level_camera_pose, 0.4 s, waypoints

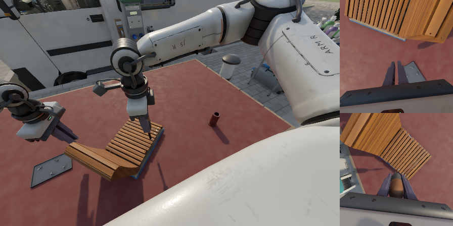R -90 370 249, 0 100 0, -14 0 99, 33. L -411 444 224, 0 100 2, 9 2 -100, 10. Base. Head -25 50. Camera 553, 0 77 64, 100 0 0
R477592312500600500486500599033 L397611306500600502509502400010 B500500500 E500500

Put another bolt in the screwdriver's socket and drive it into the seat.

R477594312500600500486500599000 L377621299498600502508502400010
